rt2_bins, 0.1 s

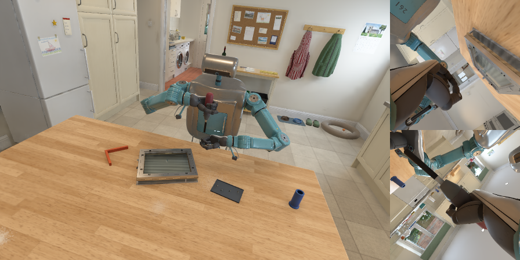R 571 67 1154, 57 83 0, -82 56 4, 0, tips 36 63 103, 20 35 71, 6 34 70. L 538 13 924, 70 -70 -14, 71 71 0, 0, tips 18 -40 106, 19 -53 108, 6 -43 70. Base. Camera 1406 153 1501, -86 -18 -48, -26 96 10

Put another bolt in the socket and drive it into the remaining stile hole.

0 128 128 127 128 128 128 255 128 128 128 128 128 128 128 128 128 128 128 128 130 128 126 255 128 128 128 128 128 128 128 128 128 128 128 128
